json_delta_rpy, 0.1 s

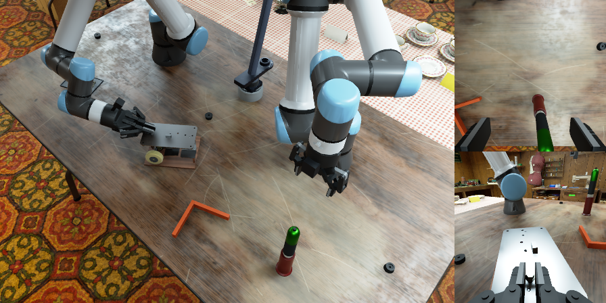R 458 -65 874, -48 84 -23, 87 49 -3, 11. L 381 520 1061, 0 0 -100, 0 100 0, 85. Camera 925 739 1859, -46 -43 -78, -68 73 0

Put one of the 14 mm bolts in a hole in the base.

{"right": {"grip": 0.29}}
